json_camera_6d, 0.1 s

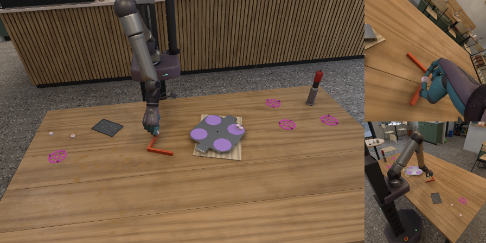R -126 59 1243, 4 78 63, -9 63 -77, 7, tips 18 31 106, 18 62 108, 7 45 65, -10 42 58, -21 41 53. Base. Camera 877, -4 -78 -62
{"arm": {"position": [-0.126, 0.059, 1.243], "rotation": [0.995, 0.023, -0.097, -0.090, 0.629, -0.772], "gripper": 0.007, "thumb": [0.018, 0.031, 0.106], "index": [0.018, 0.062, 0.108], "middle": [0.007, 0.045, 0.065], "ring": [-0.010, 0.042, 0.058], "little": [-0.021, 0.041, 0.053]}, "base": [0.000, 0.000, 0.000]}

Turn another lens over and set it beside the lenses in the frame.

{"arm": {"position": [-0.056, 0.047, 1.246], "rotation": [0.999, -0.047, -0.019, 0.014, 0.625, -0.781], "gripper": 0.003, "thumb": [0.017, 0.033, 0.105], "index": [0.019, 0.058, 0.106], "middle": [0.007, 0.045, 0.065], "ring": [-0.010, 0.042, 0.058], "little": [-0.021, 0.040, 0.053]}, "base": [0.000, 0.000, 0.000]}
